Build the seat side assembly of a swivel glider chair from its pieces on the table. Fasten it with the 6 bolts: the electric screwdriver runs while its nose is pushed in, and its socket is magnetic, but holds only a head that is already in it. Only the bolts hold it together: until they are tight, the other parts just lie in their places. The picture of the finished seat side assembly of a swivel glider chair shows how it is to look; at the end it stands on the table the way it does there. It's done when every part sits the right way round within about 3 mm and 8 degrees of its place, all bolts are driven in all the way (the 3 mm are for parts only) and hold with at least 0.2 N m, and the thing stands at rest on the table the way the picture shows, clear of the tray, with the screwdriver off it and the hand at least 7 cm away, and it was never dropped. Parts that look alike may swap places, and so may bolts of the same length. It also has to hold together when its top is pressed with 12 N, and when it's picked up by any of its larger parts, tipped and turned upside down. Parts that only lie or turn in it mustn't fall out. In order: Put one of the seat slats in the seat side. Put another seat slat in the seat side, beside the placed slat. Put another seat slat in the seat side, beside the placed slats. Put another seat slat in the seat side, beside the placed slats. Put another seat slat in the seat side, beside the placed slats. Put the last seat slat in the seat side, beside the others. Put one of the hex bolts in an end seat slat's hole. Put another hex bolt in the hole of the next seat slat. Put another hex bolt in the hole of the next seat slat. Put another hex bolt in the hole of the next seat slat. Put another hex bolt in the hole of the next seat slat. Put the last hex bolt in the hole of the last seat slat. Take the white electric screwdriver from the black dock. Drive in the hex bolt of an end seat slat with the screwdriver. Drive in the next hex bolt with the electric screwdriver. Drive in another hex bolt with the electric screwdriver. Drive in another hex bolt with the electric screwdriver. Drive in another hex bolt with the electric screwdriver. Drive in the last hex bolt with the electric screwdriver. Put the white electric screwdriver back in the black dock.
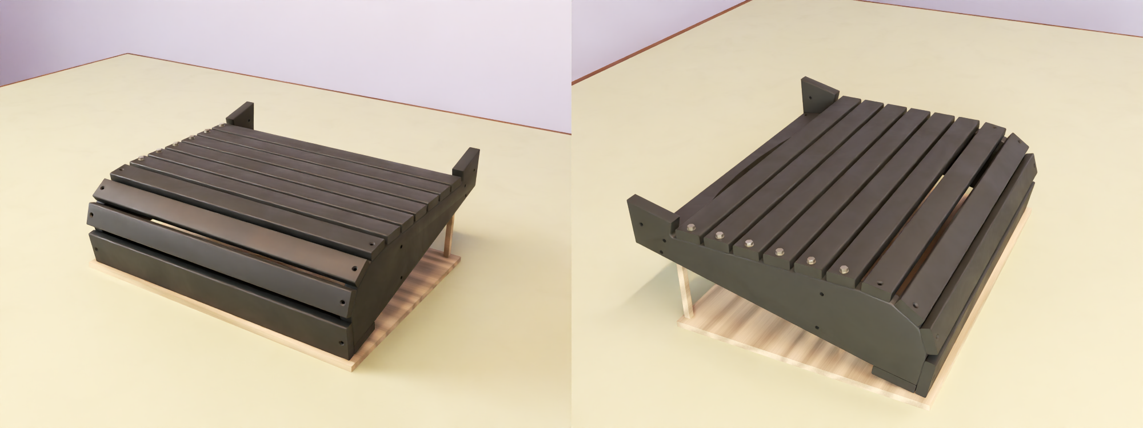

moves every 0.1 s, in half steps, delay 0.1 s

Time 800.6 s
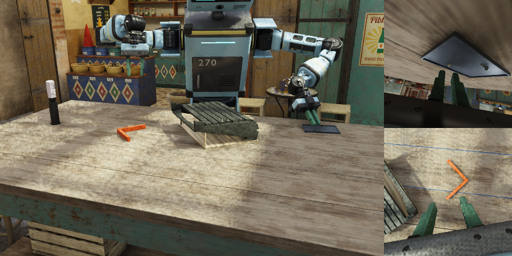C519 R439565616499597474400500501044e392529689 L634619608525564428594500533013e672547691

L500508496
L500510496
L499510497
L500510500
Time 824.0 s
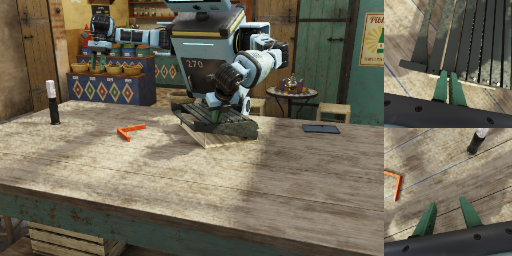C519 R386565662486597478414500551044e382530748 L521598563485584552594495534006e581541590

hold
hold
L500504500
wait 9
L500506500
hold
hold
hold
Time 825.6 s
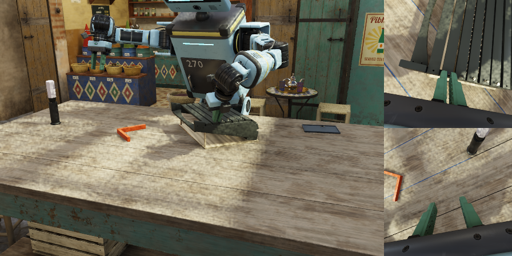C519 R386565662486597478414500551044e382530748 L521598563485584552594495534006e580541590

L498504499
hold
L499504502
L501502503
L502502501
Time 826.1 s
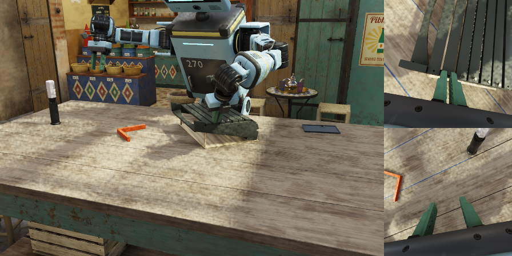C519 R386565662486597478414500551044e382530748 L521599563486584552594495534006e580542590

L500504500
L500506500
L500506500497500501500
L500504500
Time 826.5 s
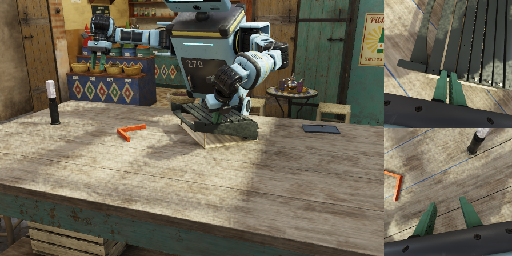C519 R386565662486597478414500551044e382530748 L521600563486584552594495534006e581542590

L500504500
L500506500
L498506499
L500508500
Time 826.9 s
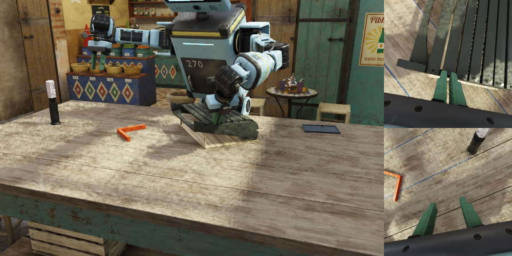C519 R386565662486596478414500551044e382530748 L521600563485585551594496534006e581542591

L500508500
hold
hold
L500506500
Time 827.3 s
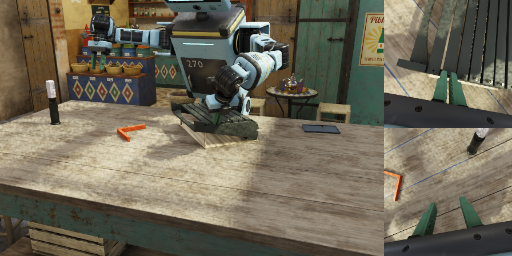C519 R386565662486597478414500551044e382530748 L521600563485584551594496534006e581542591

hold
L500500500500500500500
hold
hold
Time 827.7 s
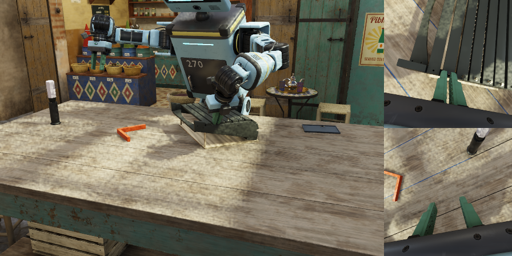C519 R386565662486597478414500551044e382530748 L521600563485584551594496534006e581542591

hold
hold
hold
hold
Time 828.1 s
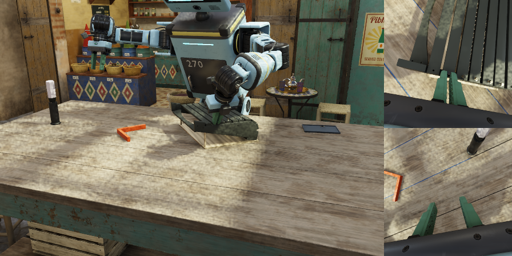C519 R386565662486597478414500551044e382530748 L521600563485584551594496534006e581542591

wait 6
L500498500
hold
L500498500
L500498500500500500515
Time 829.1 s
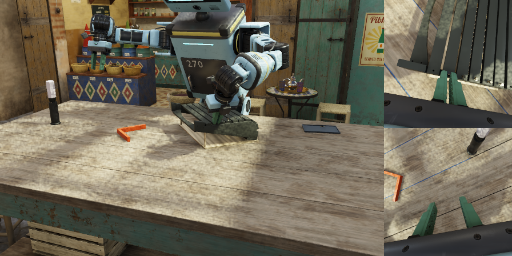C519 R386565662486597478414500551044e382530748 L521600563485584551594496534006e581542591

L500498500500500500506
hold
hold
L501500498
